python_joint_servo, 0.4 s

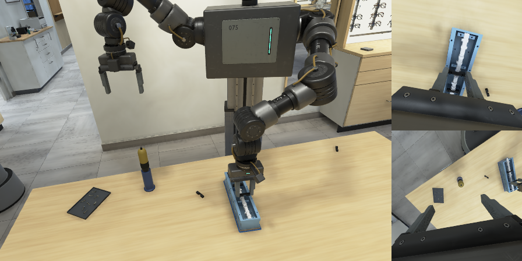R joints -15 138 8 125 -51 29 146, 388 -438 441, 0 0 -100, 1 100 0, 110. L joints 75 -8 -109 65 -69 -6 -4, 498 -24 89, 0 0 -100, 22 -98 0, 39. Torso joints 840. Base. Camera 1174 -75 744, -85 -13 -51, -12 99 -7
right.servo_j([-0.268, 2.406, 0.142, 2.186, -0.882, 0.507, 2.557])
right.gripper.move(0.110)
left.servo_j([1.313, -0.132, -1.898, 1.133, -1.201, -0.106, -0.063])
left.gripper.move(0.039)
torso.move(0.840)
base.move(0.000, 0.000, 0.000)

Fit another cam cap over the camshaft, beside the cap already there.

left.servo_j([1.297, -0.149, -1.909, 1.085, -1.183, -0.104, -0.079])
left.gripper.move(0.000)
